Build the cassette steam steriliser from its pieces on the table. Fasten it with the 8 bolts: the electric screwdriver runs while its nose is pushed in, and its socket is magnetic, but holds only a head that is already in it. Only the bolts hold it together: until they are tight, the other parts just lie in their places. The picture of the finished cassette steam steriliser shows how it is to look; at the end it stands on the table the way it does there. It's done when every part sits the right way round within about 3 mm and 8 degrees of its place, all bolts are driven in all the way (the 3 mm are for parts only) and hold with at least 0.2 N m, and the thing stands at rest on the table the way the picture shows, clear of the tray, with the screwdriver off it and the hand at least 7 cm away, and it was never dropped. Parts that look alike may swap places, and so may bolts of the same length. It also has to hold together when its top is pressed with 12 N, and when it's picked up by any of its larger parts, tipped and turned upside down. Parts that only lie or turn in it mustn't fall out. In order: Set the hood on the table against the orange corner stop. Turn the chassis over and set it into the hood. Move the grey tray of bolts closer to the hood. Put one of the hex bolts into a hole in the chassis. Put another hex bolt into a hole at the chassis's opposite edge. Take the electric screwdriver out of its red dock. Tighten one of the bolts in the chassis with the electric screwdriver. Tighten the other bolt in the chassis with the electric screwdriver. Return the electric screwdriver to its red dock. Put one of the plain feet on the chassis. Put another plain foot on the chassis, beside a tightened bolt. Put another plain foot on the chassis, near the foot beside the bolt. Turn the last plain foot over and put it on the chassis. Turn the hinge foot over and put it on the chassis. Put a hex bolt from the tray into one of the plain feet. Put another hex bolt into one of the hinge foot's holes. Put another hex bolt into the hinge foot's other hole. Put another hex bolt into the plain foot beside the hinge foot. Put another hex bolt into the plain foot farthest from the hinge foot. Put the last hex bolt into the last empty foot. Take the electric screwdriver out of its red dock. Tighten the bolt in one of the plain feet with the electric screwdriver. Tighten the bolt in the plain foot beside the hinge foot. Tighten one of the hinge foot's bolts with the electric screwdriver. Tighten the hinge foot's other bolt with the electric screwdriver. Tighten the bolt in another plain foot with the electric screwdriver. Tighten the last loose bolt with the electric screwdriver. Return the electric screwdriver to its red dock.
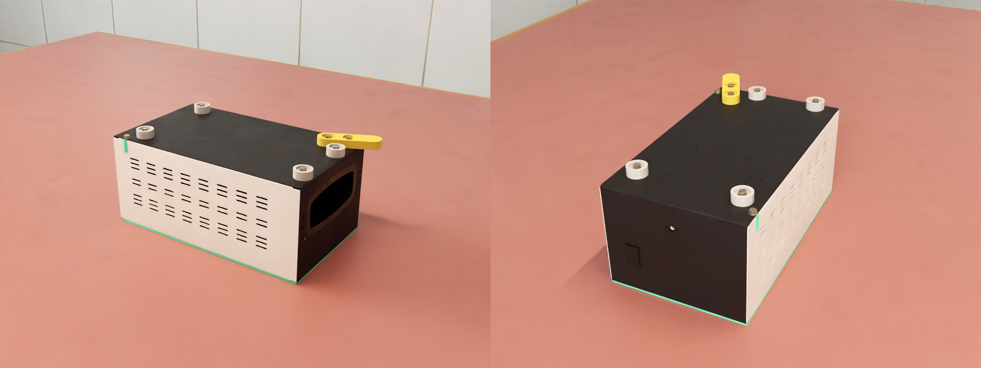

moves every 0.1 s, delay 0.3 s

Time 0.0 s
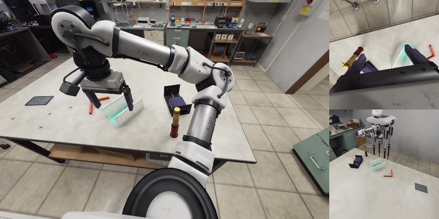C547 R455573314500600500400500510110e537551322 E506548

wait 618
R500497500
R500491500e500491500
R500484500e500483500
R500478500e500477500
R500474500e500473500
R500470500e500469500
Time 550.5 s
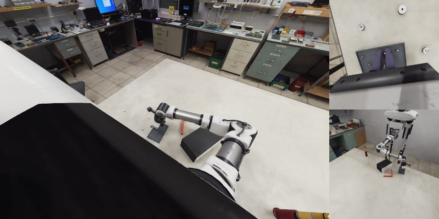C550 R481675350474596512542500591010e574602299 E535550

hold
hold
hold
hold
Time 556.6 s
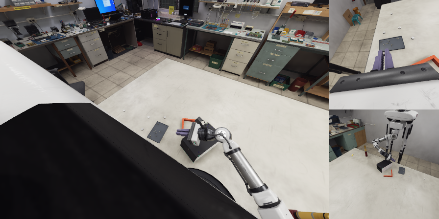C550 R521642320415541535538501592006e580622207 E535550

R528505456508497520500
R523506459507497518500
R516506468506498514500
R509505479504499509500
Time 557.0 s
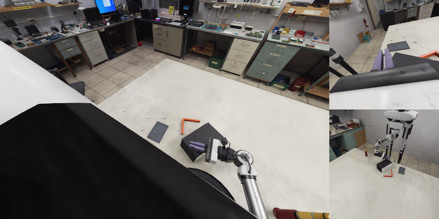C550 R535642301407508537537500593006e564630192 E535550

R504504489502499505500
hold
hold
hold
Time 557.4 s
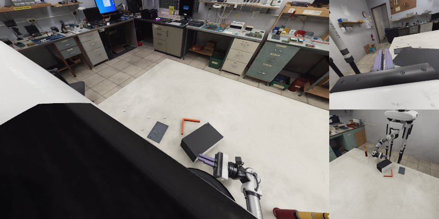C550 R541644289407489535535499594006e558632188 E535550

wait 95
R500500501
R501500502
R501501503
R502502504
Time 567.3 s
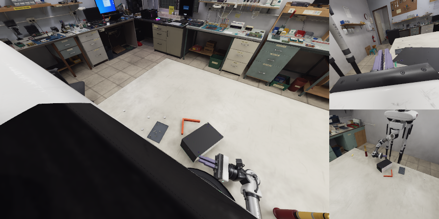C550 R541644289407488534535499594006e558632189 E535550

R502502505
R502502505
R502502505
R502501505
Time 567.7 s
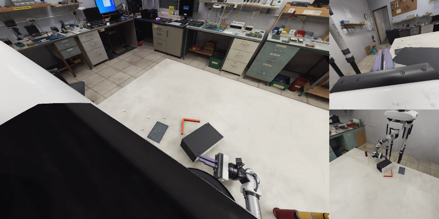C550 R542645290407488534535499594006e559633190 E535550

R501501505
R501502505
R502502505
R502502505499500501500
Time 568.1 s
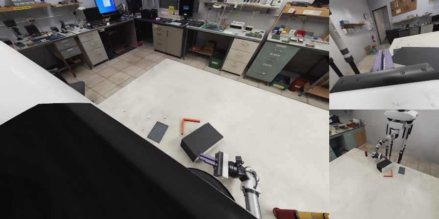C550 R543645292407488534535499594006e560634192 E535550

R502501505
R502501505500500500500
R501502504
R501503503
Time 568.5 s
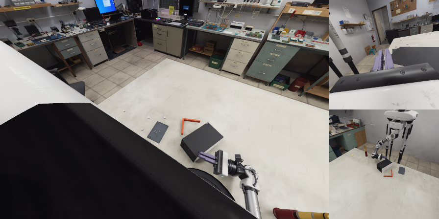C550 R543646294407488534535500594006e561634194 E535550

R501503502
R500503501
R499503501
R500502500
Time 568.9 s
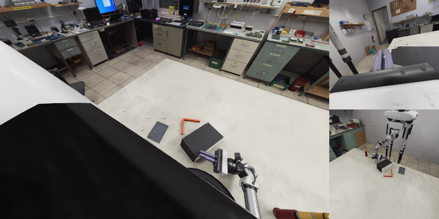C550 R544647296407488534535500594006e562635196 E535550

R500501500
hold
R500501500
hold
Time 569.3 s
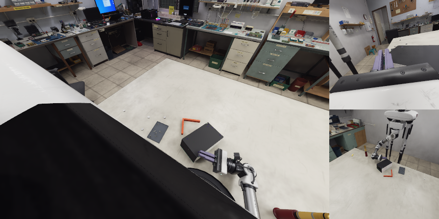C550 R544648296407488534535500594006e562635196 E535550

R500501500
R500501500
hold
R500500500
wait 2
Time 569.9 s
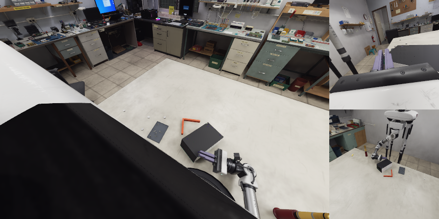C550 R544648296407488534535500594006e562635196 E535550

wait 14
R500499500
R500499499
R500499498
R499500497
R499500497
hold
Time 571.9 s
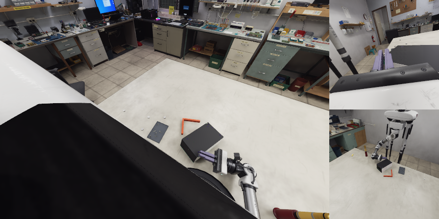C550 R544648296407488534535500594006e561635196 E535550

R500500499
hold
hold
hold
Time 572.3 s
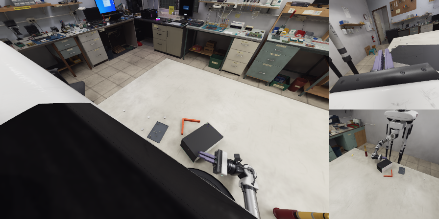C550 R544648295407488534535500594006e561635195 E535550

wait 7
R500501500
hold
R499502500
hold
R500501500
R501501500
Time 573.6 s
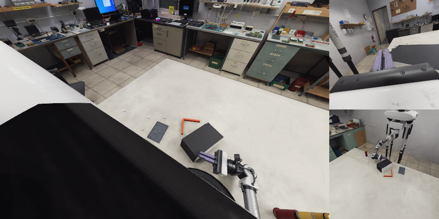C550 R544648295407488534535500594006e561635195 E535550

R501502500
R500502501
hold
R499501501
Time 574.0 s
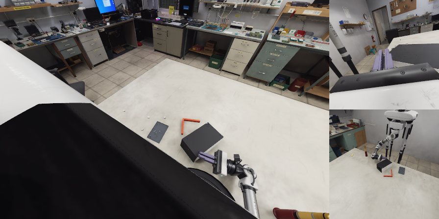C550 R544649295407488534535500594006e561635195 E535550

R499502500
hold
R500501499
hold
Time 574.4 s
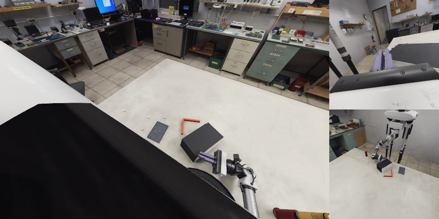C550 R544650295407488534535500594006e561636196 E535550

R501501499
R501501500
R501501501
R500502501
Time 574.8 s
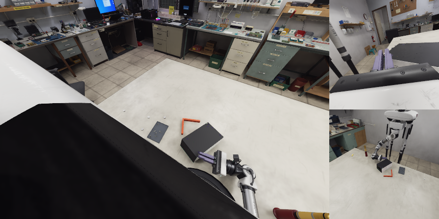C550 R544650295407488534535500594006e561636195 E535550

hold
hold
hold
hold
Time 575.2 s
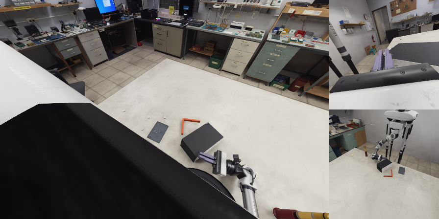C550 R544650295407487534535500594006e561636196 E535550

hold
hold
hold
Re497503501
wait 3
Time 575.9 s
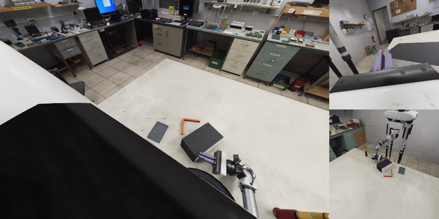C550 R544650295407487534534500594006e560636196 E535550

hold
hold
R500502500500500500515
R500501500500500500507
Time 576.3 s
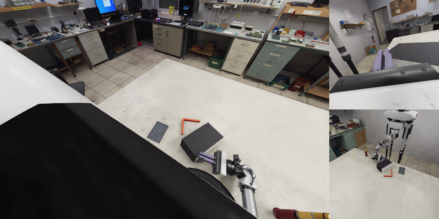C550 R544650295407487534534500594006e560637196 E535550

hold
hold
hold
hold
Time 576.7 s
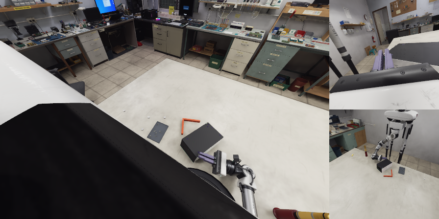C550 R544650295407487534534500594006e560637196 E535550

hold
hold
hold
hold
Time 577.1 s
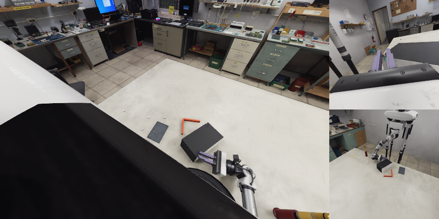C550 R544651295407487534534500594013e560637196 E535550

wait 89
E490501
E467502
E434503
E401503
E374504
E357505
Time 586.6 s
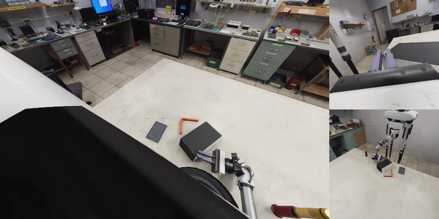C550 R539650298405487527528500596013e562637201 E531550

E352506
E359505
E378505
E407503
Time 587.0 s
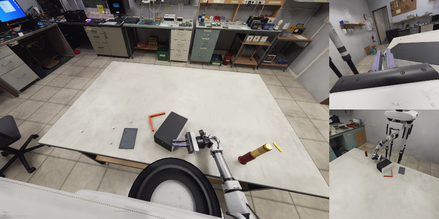C551 R497650309404487475475500597013e567636236 E500551

E443502
hold
hold
hold
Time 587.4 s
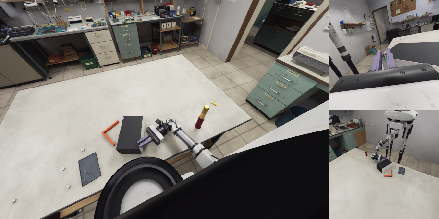C552 R458650297428487432431500572013e553636268 E471552

hold
hold
hold
hold
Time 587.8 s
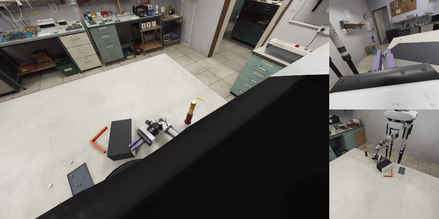C552 R453650295433487427427500568013e551636271 E468552

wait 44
R500499500
R500498500
R500496500
R500493500
R501489501501500499500
R504486504502500497500
R509482508504501494539
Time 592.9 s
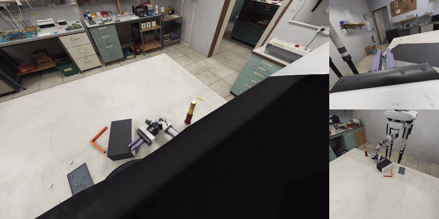C552 R453648295433487427427500568013e551635271 E468552

R515479513508502491500
R522477518511502488500
R528476522513502485500
R531477525513502483500
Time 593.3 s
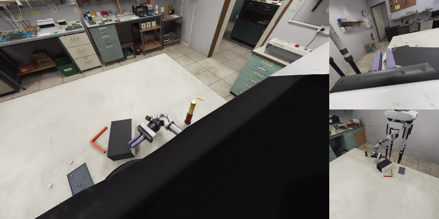C552 R457640298431498428428501569013e557628273 E468552

R533478527514503483500
R535479528514503483500
R536480527514502483500
R537482527514502483500e513453503
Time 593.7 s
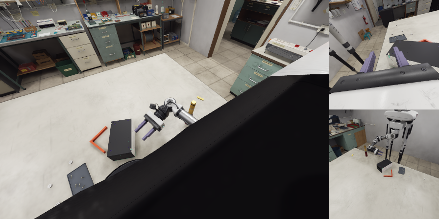C552 R470630309432529433431504572052e566610277 E468552

R538484528514503483500
R540485528514503483500
R542486527514502483500
R543487526514502482500
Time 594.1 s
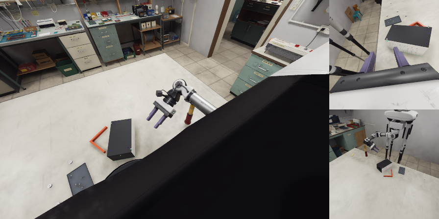C552 R486622321441559445435506576052e572590278 E468552

R544489527515502482500e503464493
R545490527515502482500
R546491527514503483500
R547493527514503483500
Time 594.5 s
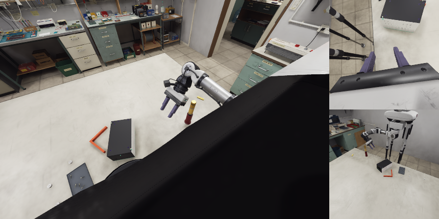C552 R505615333458582462439505579052e573573276 E468552

R547495527514502482500e502477492
R546496527514502483500
R542497524513502484500
R534499520511502487500
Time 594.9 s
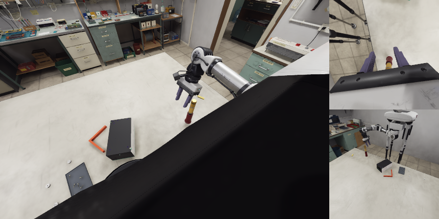C552 R525611344480596483443503582052e574562273 E468552

R523499514508501491500
R514500508505501495500
R506500503
hold
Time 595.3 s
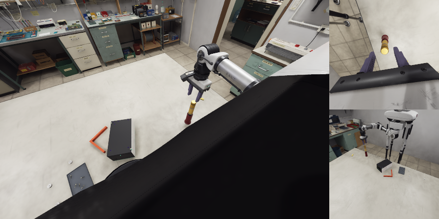C552 R539611353498600499446500584052e574559270 E468552

hold
hold
hold
hold
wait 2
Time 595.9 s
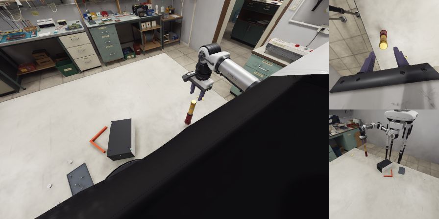C552 R541611354500600500446500584052e574558270 E468552

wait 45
R500503500
R499506500
R499512499
R500518498
R500524498
R500529499
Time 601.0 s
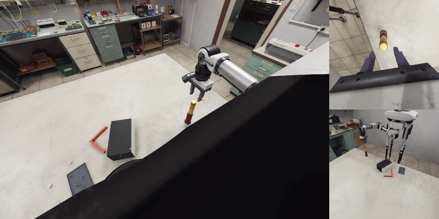C552 R541614354500600500446500584052e574560270 E468552

R500533499
R500534500500500499500
R500532500
R499528500
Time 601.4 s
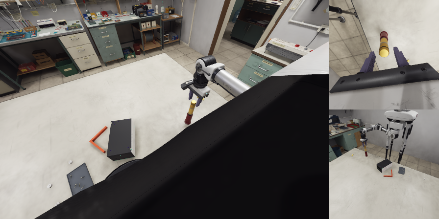C552 R541628353500600500446500584052e575566269 E468552

R499522500
R500515500
R500510500
R501506500
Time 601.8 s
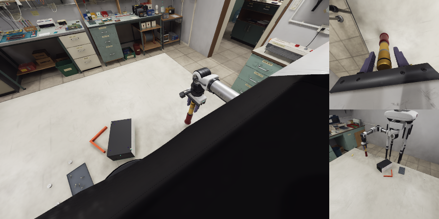C552 R541638353501600500446500584052e576571270 E468552

hold
R500500500
hold
hold
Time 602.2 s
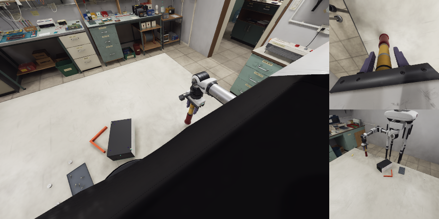C552 R541641353500600500446500584052e576573270 E468552

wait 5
R500500500500500500460
R500500500500500500460
R500500500500500500460
hold
hold
R500500500500500500461
R500500500
hold
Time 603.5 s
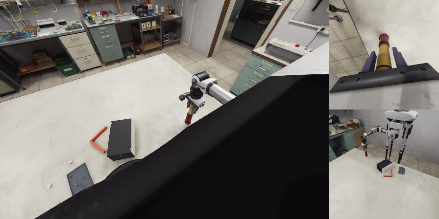C552 R541641353500600500446500584032e576573270 E468552

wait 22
R500499500
R500496500
R500490500
R500484500
R500475500
R500468500
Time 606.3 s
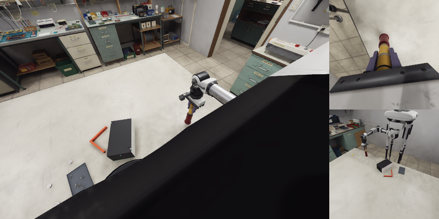C552 R541640353500600500446500584030e576572270 E468552

R500462500
R500458499
R500459500
R500464500
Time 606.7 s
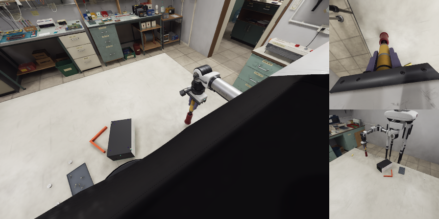C552 R541629353501600500446500584030e575565270 E468552

R500473500
R500482500
R500490500
hold
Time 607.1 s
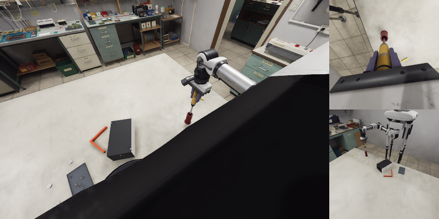C552 R541612353500600500446500584030e574558269 E468552

hold
hold
hold
hold
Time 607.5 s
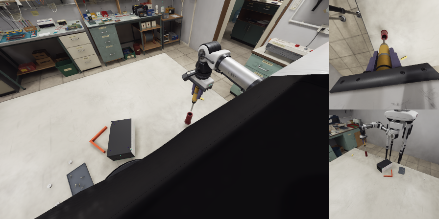C552 R541609353501600500446500584030e574557269 E468552

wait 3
B498502500
B493508500
B487517500
B480525500
B475532500
B471536500
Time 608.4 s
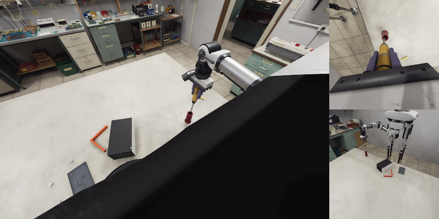C552 R541610353500600500446500584030e574557269 E468552

B470537500
B471536500
B474533500
B478527500
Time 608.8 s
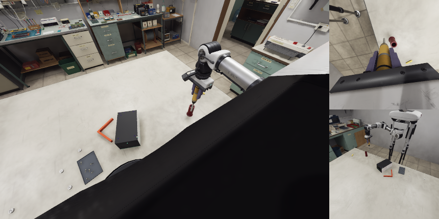C552 R541609353501600500446500584030e574557269 E468552

B483520500
B490512499
hold
hold
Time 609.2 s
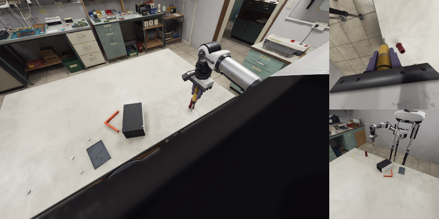C552 R541609353501600500446500584030e574557269 E468552

hold
hold
hold
hold
